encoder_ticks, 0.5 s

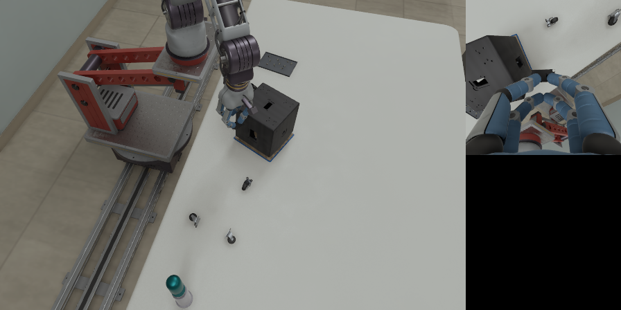R joints 51 20 106 -1 58 79, 603 -385 218, -7 5 -100, -64 -77 1, 9, tips 18 -11 147, 18 14 147, -18 6 146, -18 -6 146. Torso joints 355. Base. Camera 780 -999 1001, -15 52 -84, 96 28 0
2631,2278,3256,2032,2711,2950,9,18,-11,147,18,14,147,-18,6,146,-18,-6,146,355,0,0,2048

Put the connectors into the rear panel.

2498,2230,3313,2034,2703,2936,0,18,-4,144,18,5,143,-18,0,143,-18,0,143,355,0,0,2048
